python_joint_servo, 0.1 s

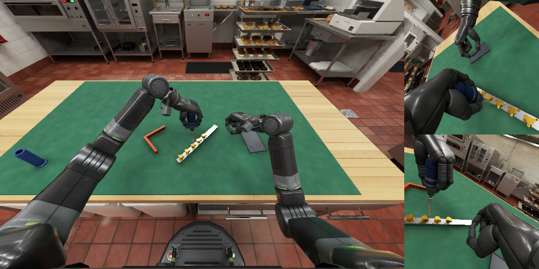R joints 28 12 -7 110 39 -81 2, 521 -119 132, 11 36 -92, 90 36 25, 0, tips 18 43 106, 19 52 107, 7 45 63, -10 43 56, -22 42 51. L joints 61 21 -42 88 70 -85 -28, 527 46 166, 4 0 -100, -26 97 -1, 24, tips 20 -26 124, 24 -67 125, 5 -64 124, -10 -43 56, -22 -42 50. Torso joints 263. Base. Head 0 46. Camera 106 0 589, 65 0 -76, 0 -100 0
right.servo_j([0.483, 0.218, -0.116, 1.925, 0.682, -1.411, 0.040])
right.gripper.move(0.000)
right.move_thumb(0.018, 0.043, 0.106)
right.move_index(0.019, 0.052, 0.107)
right.move_middle(0.007, 0.045, 0.063)
right.move_ring(-0.010, 0.043, 0.056)
right.move_little(-0.022, 0.042, 0.051)
left.servo_j([1.072, 0.365, -0.735, 1.530, 1.230, -1.477, -0.489])
left.gripper.move(0.024)
left.move_thumb(0.020, -0.026, 0.124)
left.move_index(0.024, -0.067, 0.125)
left.move_middle(0.005, -0.064, 0.124)
left.move_ring(-0.010, -0.043, 0.056)
left.move_little(-0.022, -0.042, 0.050)
torso.move(0.263)
base.move(0.000, 0.000, 0.000)
head.move(0.000, 0.797)

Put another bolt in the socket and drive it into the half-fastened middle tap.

right.servo_j([0.485, 0.210, -0.100, 1.809, 0.861, -1.330, 0.167])
right.move_thumb(0.021, 0.060, 0.094)
right.move_index(0.023, 0.036, 0.096)
left.servo_j([1.074, 0.365, -0.734, 1.530, 1.230, -1.478, -0.487])
left.gripper.move(0.009)
left.move_thumb(0.021, -0.060, 0.111)
left.move_index(0.022, -0.051, 0.120)
left.move_middle(0.006, -0.049, 0.117)
left.move_ring(-0.011, -0.043, 0.056)
